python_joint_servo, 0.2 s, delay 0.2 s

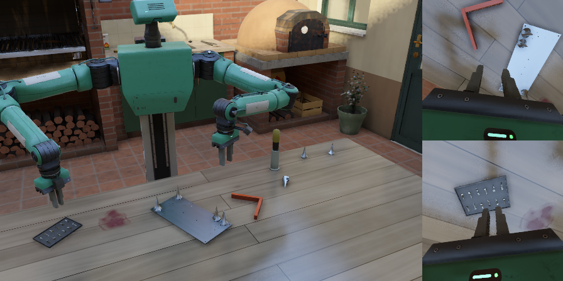R joints 85 69 -106 103 -96 70 -7, 528 -436 875, -1 0 -100, -66 75 1, 12. L joints 71 44 -74 109 78 -97 99, 550 198 971, 0 0 -100, 60 -80 0, 36. Torso joints 672. Base. Camera 1768 -149 1637, -88 21 -42, 24 97 -2
right.servo_j([1.481, 1.210, -1.847, 1.791, -1.681, 1.230, -0.124])
right.gripper.move(0.012)
left.servo_j([1.245, 0.772, -1.290, 1.906, 1.359, -1.687, 1.727])
left.gripper.move(0.036)
torso.move(0.672)
base.move(0.000, 0.000, 0.000)

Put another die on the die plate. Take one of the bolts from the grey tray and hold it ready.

right.servo_j([1.367, 1.071, -1.852, 1.579, -1.690, 1.108, -0.202])
left.servo_j([1.174, 1.005, -1.272, 2.000, 1.356, -1.624, 1.587])
torso.move(0.674)
